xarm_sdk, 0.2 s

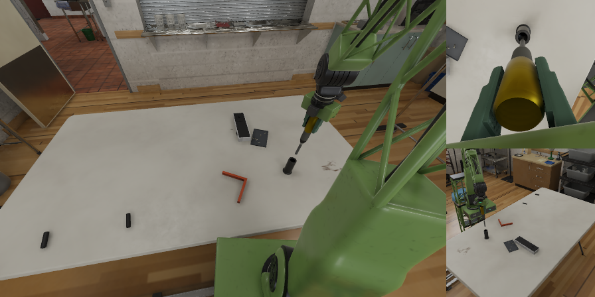R 541 -131 298, 7 -7 -99, -82 -58 -1, 34. Base. Head 2 48. Camera 19 197 747, 67 2 -74, 3 -100 0
arm.set_servo_cartesian([540.8, -131.0, 298.4, -179.3, -5.7, -54.8])
arm.set_gripper_position(277)
base.move(0.0, 0.0, 0.0)
head.move(1.9, 47.9)

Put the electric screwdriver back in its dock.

arm.set_servo_cartesian([540.9, -130.8, 299.2, -179.3, -5.7, -54.8])
arm.set_gripper_position(0)
base.move(-0.1, -0.1, 0.0)
